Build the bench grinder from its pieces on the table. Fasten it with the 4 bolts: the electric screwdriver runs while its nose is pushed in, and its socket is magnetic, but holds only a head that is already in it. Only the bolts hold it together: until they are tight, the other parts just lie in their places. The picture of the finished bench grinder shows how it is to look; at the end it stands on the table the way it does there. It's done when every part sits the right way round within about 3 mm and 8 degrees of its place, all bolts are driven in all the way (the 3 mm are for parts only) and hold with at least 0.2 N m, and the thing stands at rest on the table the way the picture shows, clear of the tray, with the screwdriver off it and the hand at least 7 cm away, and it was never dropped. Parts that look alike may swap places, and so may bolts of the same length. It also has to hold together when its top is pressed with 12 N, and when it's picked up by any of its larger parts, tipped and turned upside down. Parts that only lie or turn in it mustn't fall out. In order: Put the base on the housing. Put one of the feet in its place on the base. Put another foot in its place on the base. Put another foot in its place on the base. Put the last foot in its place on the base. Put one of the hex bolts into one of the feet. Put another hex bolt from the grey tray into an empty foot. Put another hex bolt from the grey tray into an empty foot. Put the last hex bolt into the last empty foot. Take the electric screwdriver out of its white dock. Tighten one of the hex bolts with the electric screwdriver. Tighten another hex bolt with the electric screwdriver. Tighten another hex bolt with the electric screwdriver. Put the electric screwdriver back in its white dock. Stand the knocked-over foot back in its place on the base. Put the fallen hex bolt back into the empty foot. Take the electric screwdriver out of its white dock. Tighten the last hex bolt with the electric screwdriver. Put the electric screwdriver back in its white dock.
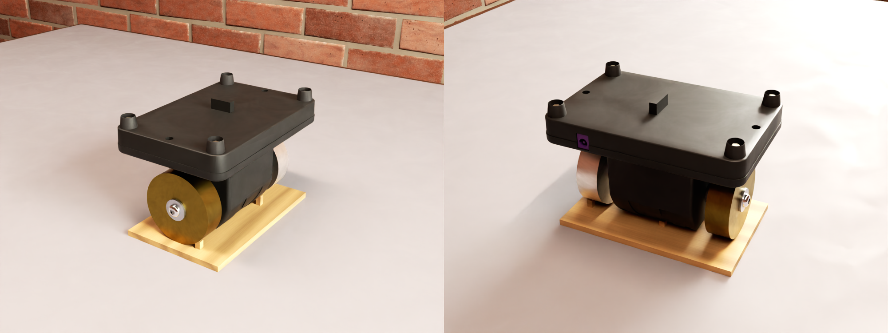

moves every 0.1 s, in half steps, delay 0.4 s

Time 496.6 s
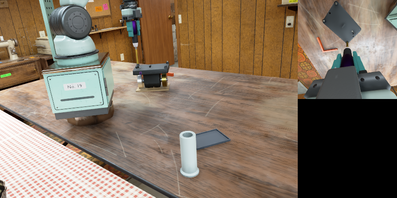C520 R480537578500600500430500429035e462430515

hold
hold
hold
hold
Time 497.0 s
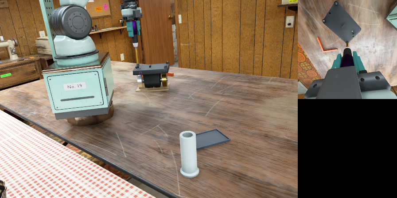C520 R480537578500600500430500429035e462430515

hold
hold
hold
hold
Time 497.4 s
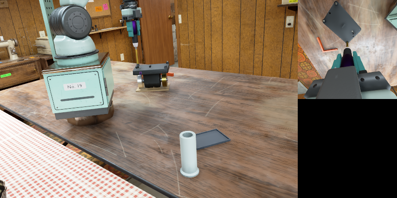C520 R480537578500600500430500429035e462430515

hold
hold
hold
hold
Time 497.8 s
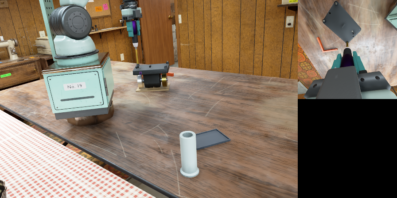C520 R480537578500600500430500429035e462430515

hold
hold
hold
hold
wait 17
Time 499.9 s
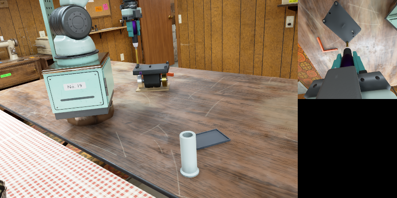C520 R480537578500600500430500429035e462430515

hold
hold
hold
hold
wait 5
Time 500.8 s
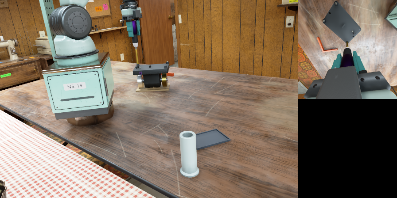C520 R480537578500600500430500429035e462430515

hold
hold
hold
hold
